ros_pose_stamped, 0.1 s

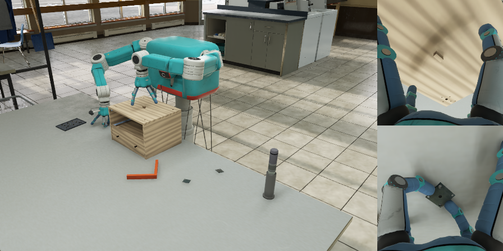R 439 -202 759, 0 0 -100, -78 -63 0, 25, tips 0 -19 110, 93 0 112, 0 19 110, -92 0 112. L 401 125 1000, -1 1 -100, -100 1 1, 126, tips 0 73 123, 92 0 112, 0 -72 123, -96 0 108. Base. Camera 1349 1373 1588, -64 -63 -43, -70 71 0
right_pose: {position: {x: 0.4389, y: -0.2022, z: 0.7586}, orientation: {x: -0.901, y: 0.433, z: 0.001, w: 0.001}}
right_gripper: {position: 0.0249}
right_thumb: {thumb_x: 0.0000, thumb_y: -0.0194, thumb_z: 0.1099}
right_index: {index_x: 0.0925, index_y: 0.0000, index_z: 0.1116}
right_middle: {middle_x: 0.0000, middle_y: 0.0189, middle_z: 0.1098}
right_ring: {ring_x: -0.0921, ring_y: 0.0000, ring_z: 0.1121}
left_pose: {position: {x: 0.4012, y: 0.1250, z: 0.9998}, orientation: {x: 0.703, y: -0.711, z: -0.005, w: 0.001}}
left_gripper: {position: 0.1261}
left_thumb: {thumb_x: 0.0000, thumb_y: 0.0729, thumb_z: 0.1228}
left_index: {index_x: 0.0923, index_y: 0.0000, index_z: 0.1120}
left_middle: {middle_x: 0.0000, middle_y: -0.0721, middle_z: 0.1234}
left_ring: {ring_x: -0.0964, ring_y: 0.0000, ring_z: 0.1082}
base: {forward: 0.0000, left: 0.0000, turn_left: 0.000}

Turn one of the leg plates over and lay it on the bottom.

right_pose: {position: {x: 0.4386, y: -0.2024, z: 0.7587}, orientation: {x: -0.901, y: 0.434, z: 0.001, w: 0.000}}
right_gripper: {position: 0.0093}
right_thumb: {thumb_x: 0.0000, thumb_y: -0.0171, thumb_z: 0.1091}
right_index: {index_x: 0.0879, index_y: 0.0000, index_z: 0.1151}
right_middle: {middle_x: 0.0000, middle_y: 0.0158, middle_z: 0.1077}
right_ring: {ring_x: -0.0874, ring_y: 0.0000, ring_z: 0.1155}
left_pose: {position: {x: 0.4016, y: 0.1249, z: 0.9997}, orientation: {x: 0.703, y: -0.711, z: -0.006, w: 0.001}}
left_gripper: {position: 0.1260}
left_thumb: {thumb_x: 0.0000, thumb_y: 0.0732, thumb_z: 0.1228}
left_index: {index_x: 0.0956, index_y: 0.0000, index_z: 0.1084}
left_middle: {middle_x: 0.0000, middle_y: -0.0725, middle_z: 0.1232}
left_ring: {ring_x: -0.0962, ring_y: 0.0000, ring_z: 0.1081}
base: {forward: -0.0001, left: 0.0000, turn_left: 0.000}
